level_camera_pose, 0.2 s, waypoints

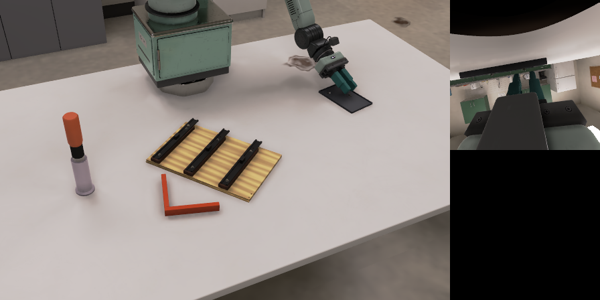R 420 852 1395, 55 44 -71, 79 0 61, 20. Camera 884, 1 63 78, 100 -2 0
R605713599555544429579500561020

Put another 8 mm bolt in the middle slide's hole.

R605714598555544429579501562015
